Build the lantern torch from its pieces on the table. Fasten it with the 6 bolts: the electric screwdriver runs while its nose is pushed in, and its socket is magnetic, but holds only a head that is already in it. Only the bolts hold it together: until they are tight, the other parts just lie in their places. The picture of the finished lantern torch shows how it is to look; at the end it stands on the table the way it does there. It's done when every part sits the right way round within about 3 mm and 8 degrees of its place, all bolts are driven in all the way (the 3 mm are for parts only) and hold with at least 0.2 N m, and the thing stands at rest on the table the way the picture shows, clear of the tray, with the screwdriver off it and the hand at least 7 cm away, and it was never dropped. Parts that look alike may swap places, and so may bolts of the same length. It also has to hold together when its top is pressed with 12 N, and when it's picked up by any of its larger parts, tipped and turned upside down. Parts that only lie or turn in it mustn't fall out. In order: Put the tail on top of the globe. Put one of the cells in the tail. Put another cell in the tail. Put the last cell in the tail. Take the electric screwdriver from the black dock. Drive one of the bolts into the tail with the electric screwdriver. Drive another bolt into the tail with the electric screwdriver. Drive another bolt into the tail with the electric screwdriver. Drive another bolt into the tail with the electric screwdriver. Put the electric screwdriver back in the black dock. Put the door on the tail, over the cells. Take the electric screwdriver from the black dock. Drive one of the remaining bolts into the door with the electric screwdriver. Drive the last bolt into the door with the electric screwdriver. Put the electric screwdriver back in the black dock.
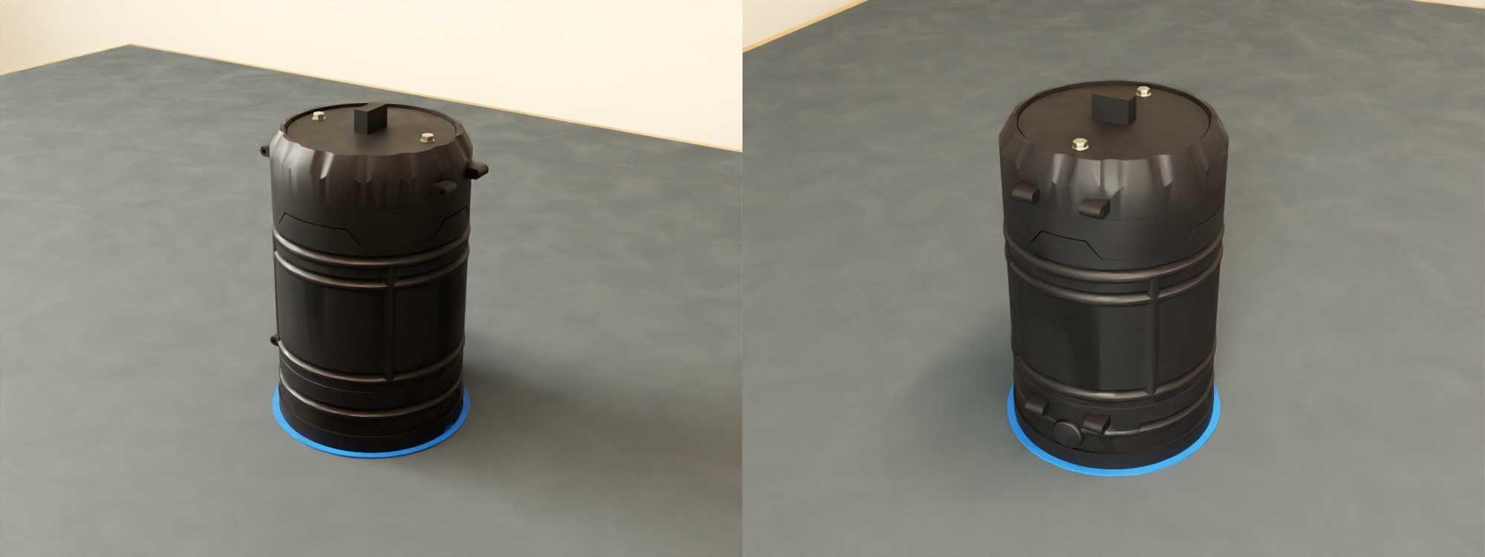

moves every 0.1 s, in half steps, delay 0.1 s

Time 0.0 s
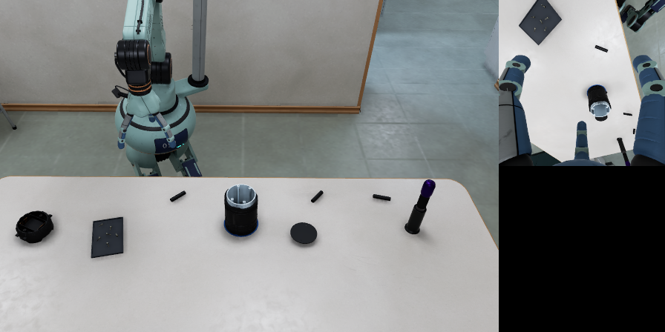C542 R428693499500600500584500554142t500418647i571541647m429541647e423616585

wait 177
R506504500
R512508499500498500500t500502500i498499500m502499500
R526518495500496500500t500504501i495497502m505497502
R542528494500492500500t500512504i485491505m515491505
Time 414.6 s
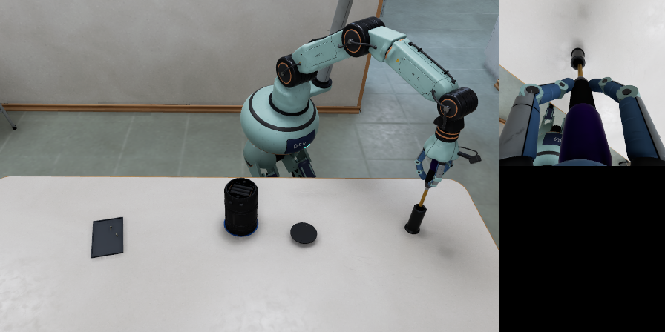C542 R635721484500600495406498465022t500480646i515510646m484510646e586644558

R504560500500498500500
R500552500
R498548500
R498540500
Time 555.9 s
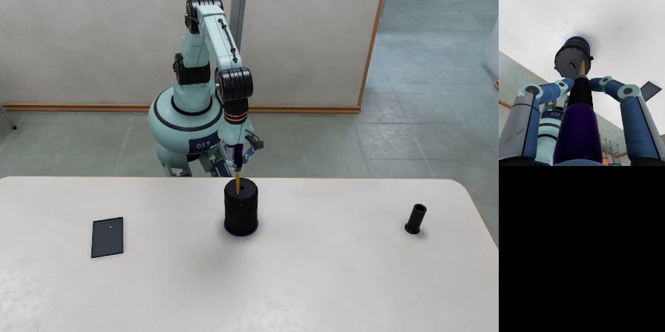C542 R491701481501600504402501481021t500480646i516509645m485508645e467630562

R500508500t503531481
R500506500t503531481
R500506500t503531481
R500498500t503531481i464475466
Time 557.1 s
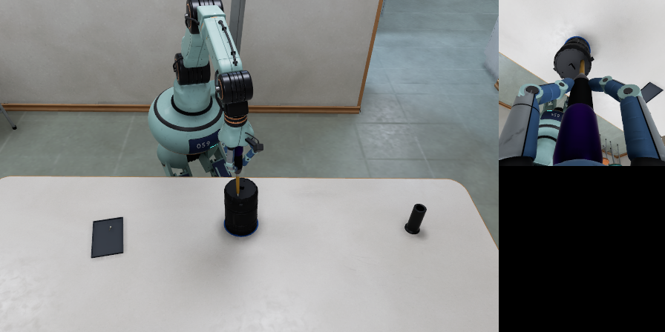C542 R492703481501600504402501481021t500480646i517509645m485508645e467630562

R500514500t503531481
R500514500t503531481i464475467
R500508500t503531481
Rt503531481
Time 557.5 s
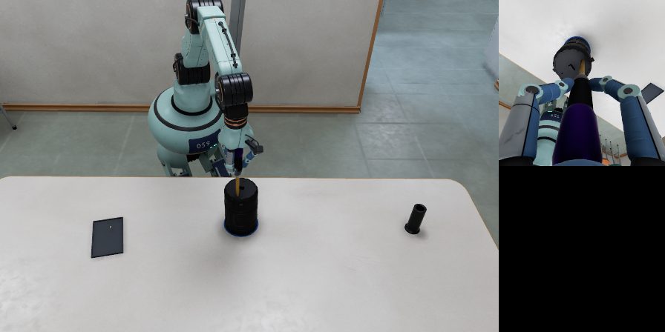C542 R491705481501600504402501481021t500480646i517509645m485509645e467631562

R498502502t503531481
R498506500t503531481i464476468
Rt503531481
R500506498t503531481
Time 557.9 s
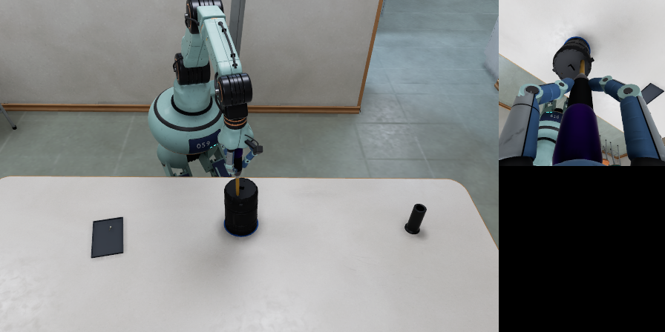C542 R491705481501600503402501481021t500480646i517509645m485509645e467630562

R502506498t503531481i464476467
Rt503531481
R502506500t503531481
R502506502t503531481i464476468
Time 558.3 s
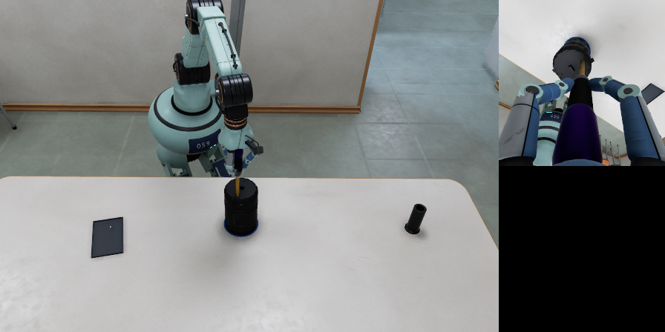C542 R492705481501600504402501481021t500480646i517509645m485509645e467631562

R502506502t503531481
R500506502t503531481i465476469
R498508502t503531481
Rt503531481
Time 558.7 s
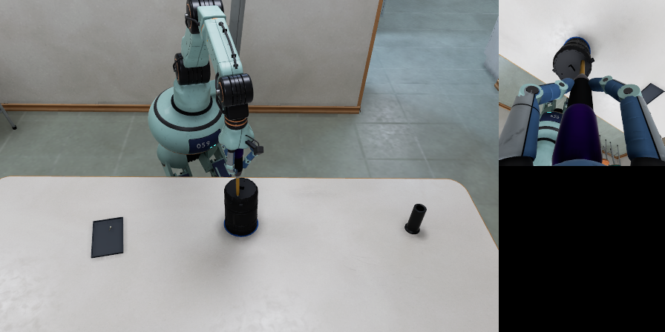C542 R492705482501600503402501481021t500480646i517509645m485509645e467630562

R498506500t503531481
R498506498t503531481
R498508498t503531481i464476468
Rt503531481m530480474
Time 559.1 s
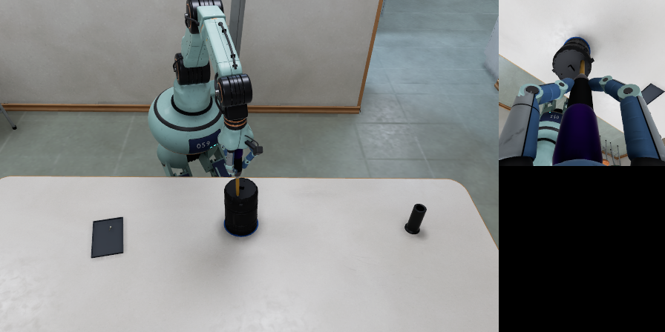C542 R491705481501600503402501481021t500480646i517509645m485509645e467630562

Rt503531481
Rt503531481
Rt503531481
Rt503531481
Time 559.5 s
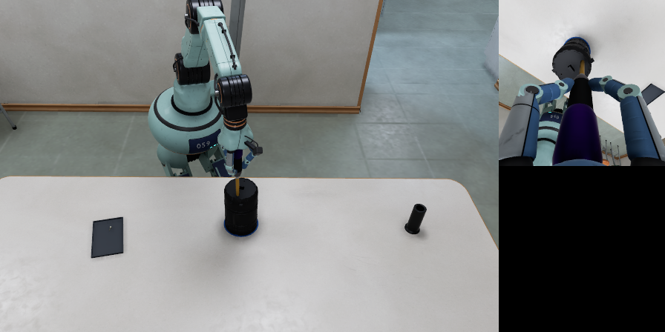C542 R491706481501600503402502481021t500480646i517509645m485508645e467631562

Rt503531481
R500512500502500502500t503531481
R500520500t503531481
R500524502t503531481
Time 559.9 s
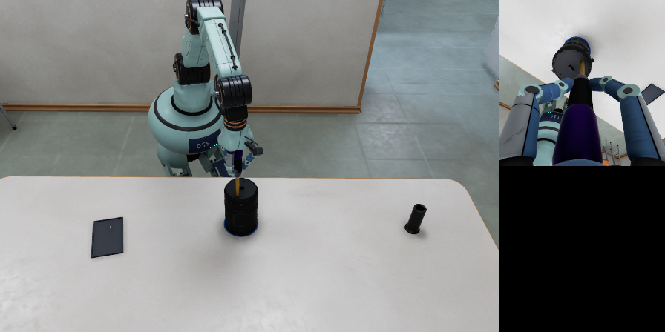C542 R491706481501600504402501481021t500480646i517509645m485508645e467631562

R500528502t503531481i465477469
R500530500t500532480i463479469m535480469
R500532500
hold
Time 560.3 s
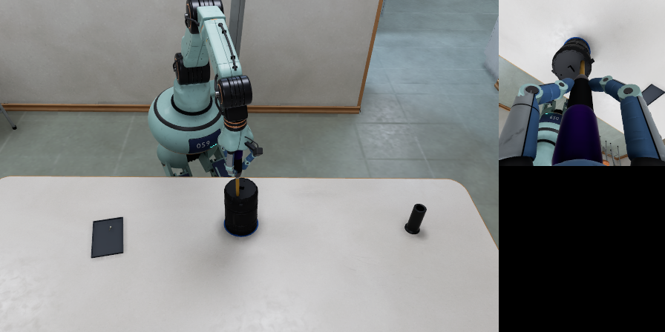C542 R491707482501600503402501481021t500480646i517509645m486508645e467631562

hold
hold
R500530498
hold
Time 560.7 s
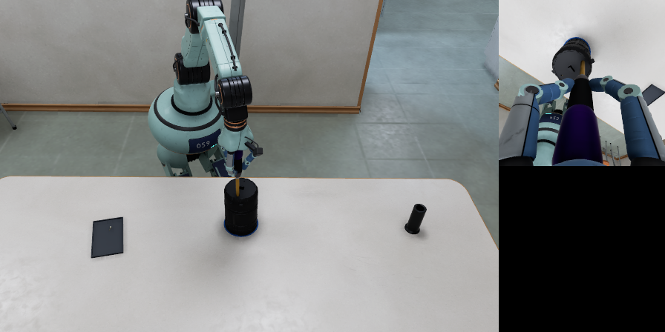C542 R491707482501600503402502481021t500480646i517509645m486509645e467630562

hold
R500530500m535479469
hold
hold
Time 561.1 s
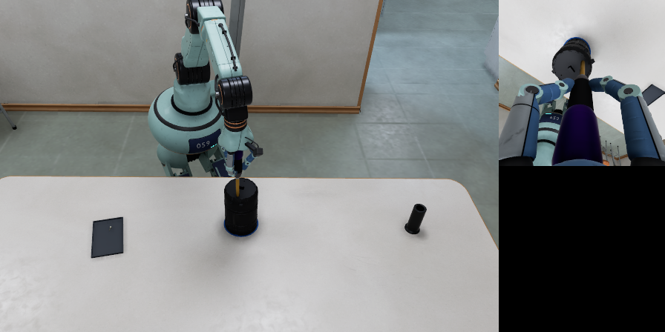C542 R491707482501600503402501481021t500480645i517509645m486509645e467631562

R500530498
hold
R498530500
hold
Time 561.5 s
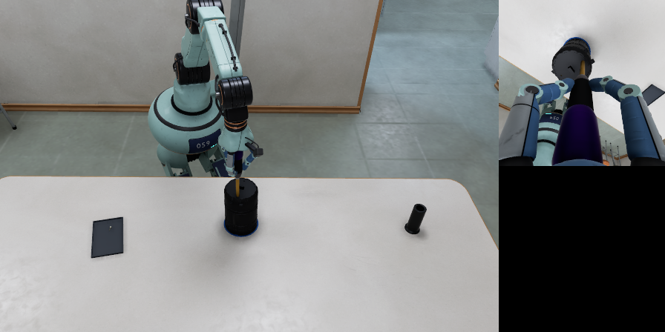C542 R491707482501600503402501481021t500480645i519508645m488511644e468631562

R500530498m529474471
Ri456487469
hold
hold
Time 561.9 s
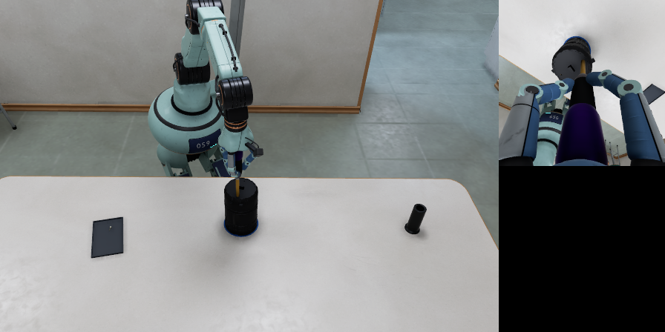C542 R491707482500600503402501481023t500481645i523502645m495515643e468631561

R500532498
hold
R500530496
hold
hold
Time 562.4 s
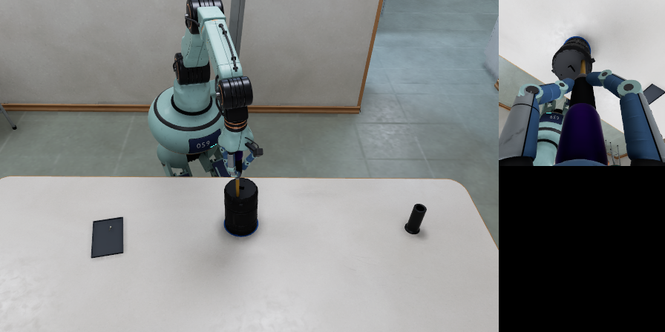C542 R491707482501600503402501481023t500481645i523502645m495515643e468631562

hold
R500532498
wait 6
Rt500517492i476491488m516486488
Rt500499500i499500500m501500500
Rt500498500i501501500m498501500
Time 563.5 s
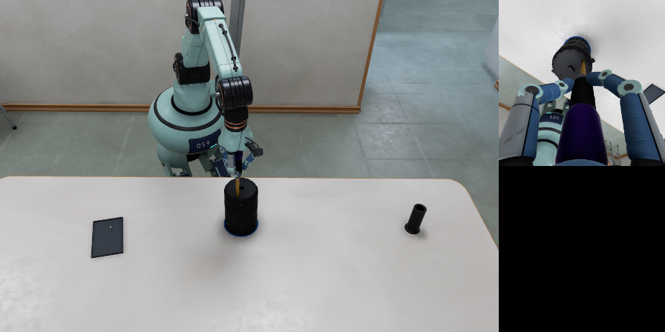C542 R491707482501600503402501481024t500480646i523502645m495516643e468631562

Rt500496500i503502500m497502500
Rt500491500i506507501m487504501
R500532498t500489500i507509501m483505502
Rt500493501i502510502m482499503
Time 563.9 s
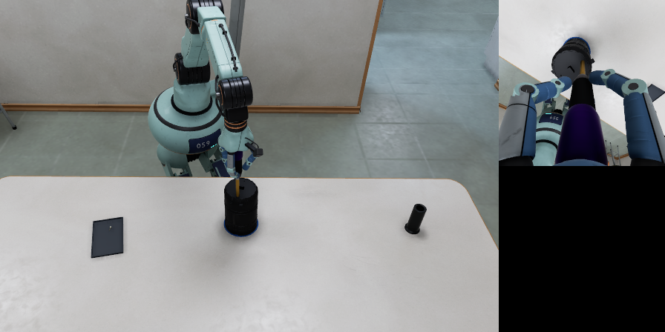C542 R491707482501600503402501481036t500473646i528506645m488519644e468631562

Rt500498501i499507501m489497502
R500532498502500500500i497504500m495496501
R500532496500500500500i498502500
R500530498500500500500t500505500i495499500m503497500
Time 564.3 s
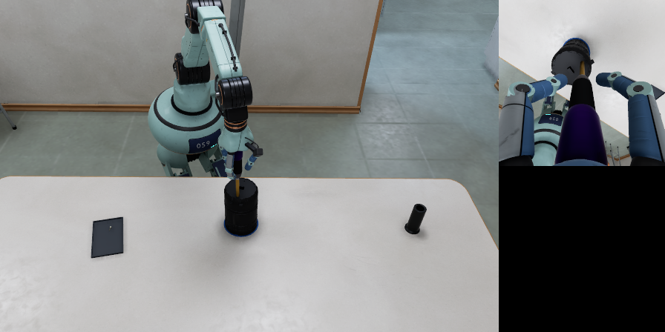C542 R491707481501600502402501481047t500469647i528514647m474516646e467631562

Rt500506500
Ri495498500m504497500
Rt500505500i495498500m504497500
Rt500505500i495498500m504498500
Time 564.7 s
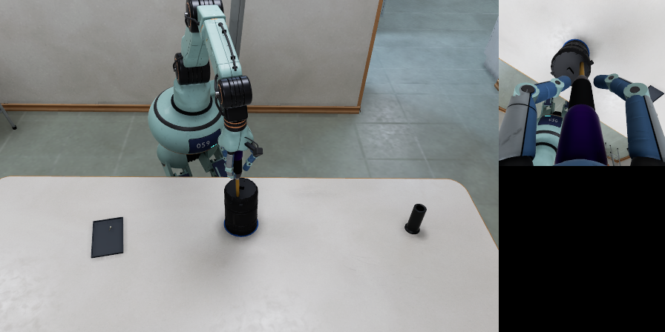C542 R491707481501600501402501481037t500474647i523513647m477514646e467630563

Rt500505500i496497500m504498500
Rt500506500i496497500m504498500
R500530498t500500499i496497500m504497500
Ri499500500m504497500
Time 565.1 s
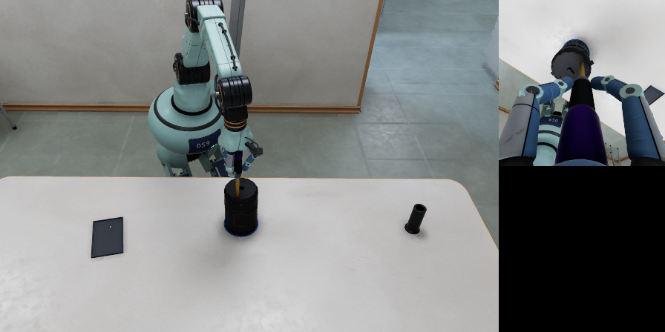C542 R492707481501600501402502481028t500478648i519511647m481511646e467630563

Ri500500499m504497500
Rt500508498i491495496m507496497
Rt500521491i475485485m522487486
Rt500532482i463479471m534480471
Rt500534478i460477466m537479466
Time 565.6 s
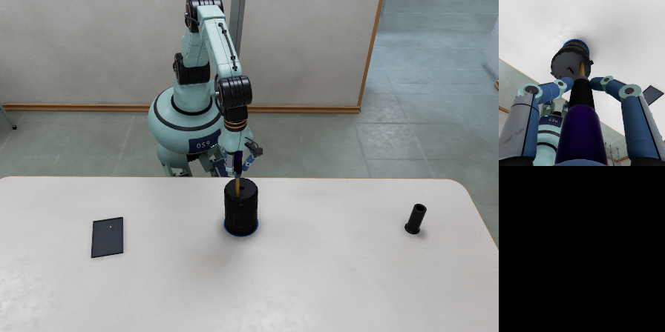C542 R492707481501600501402501481023t500479647i517510646m484509646e467630562

hold
R500530500m536479467
R500516500
R498462500
R498412500
R498422502i462477466
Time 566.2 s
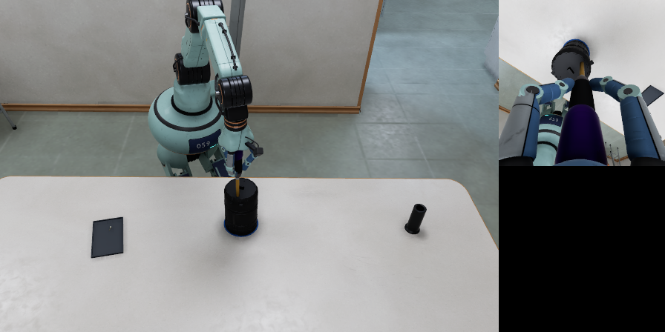C542 R492705481501600502402501481022t500480646i517510646m485510646e467630563

hold
R500496500
hold
hold
